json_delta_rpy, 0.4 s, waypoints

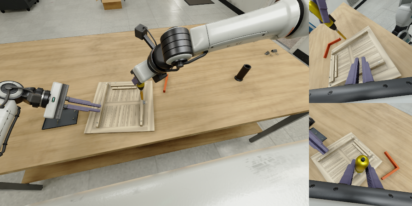R 514 -33 183, 52 31 -79, 51 -86 -1, 32. L 485 166 76, 0 -80 -60, -87 30 -39, 9. Base. Head -12 55. Camera 141 -15 542, 56 -12 -82, -21 -98 0

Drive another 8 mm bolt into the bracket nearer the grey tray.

{"right": {"position": {"x": 2.3, "y": -12.0, "z": -22.5}, "rotation": {"roll": -0.1, "pitch": 0.0, "yaw": -0.2}, "grip": 0.00}, "left": {"position": {"x": 4.0, "y": 43.7, "z": -7.7}, "rotation": {"roll": 17.0, "pitch": -12.5, "yaw": -17.1}, "grip": 0.08}, "base": {"forward": 0.4, "left": 0.0, "turn_left": 0.0}, "head": {"pan": 0.6, "tilt": 0.0}}
